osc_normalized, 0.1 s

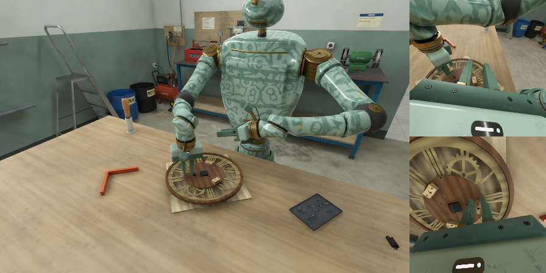R 576 -83 64, -2 -2 -100, 69 -73 0, 15. L 447 -5 193, 1 -94 -34, -99 5 -16, 24. Base. Camera 1098 306 578, -75 -45 -49, -51 86 -1

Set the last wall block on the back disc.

[-0.002, 0.000, -0.011, 0.000, 0.000, 0.000, 1.00, 0.000, 0.000, 0.000, 0.000, 0.000, 0.000, 0.56, 0.000, 0.000, 0.000]
